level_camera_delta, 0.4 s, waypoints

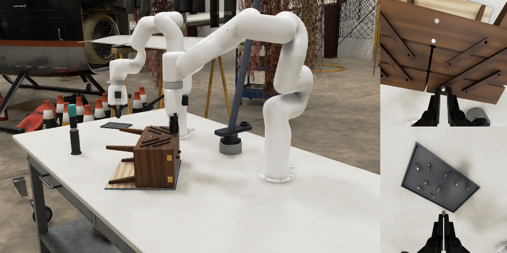R -393 555 2213, 0 98 -22, 98 4 21, 2. L -71 451 1591, -1 100 0, -17 0 99, 12. Camera 635, 0 27 96, 100 2 0

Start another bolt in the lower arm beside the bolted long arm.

R500500500500500500498 L500500500500500500500
